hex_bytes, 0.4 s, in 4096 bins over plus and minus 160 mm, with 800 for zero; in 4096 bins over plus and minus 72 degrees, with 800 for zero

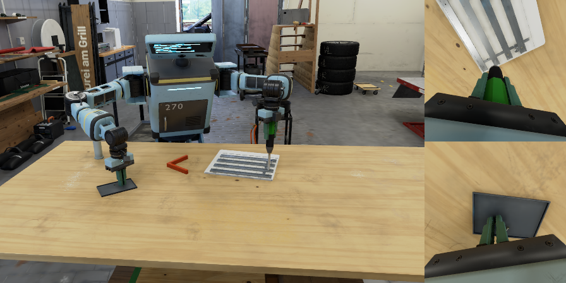R -393 664 1298, 0 100 1, -65 0 -76, 6. L 242 503 1402, -1 100 0, 84 1 55, 33. Base. Camera 681, -1 35 94, 100 2 0

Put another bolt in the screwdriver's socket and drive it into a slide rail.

8147D680E800800800CED800800800800800800FFC800800800
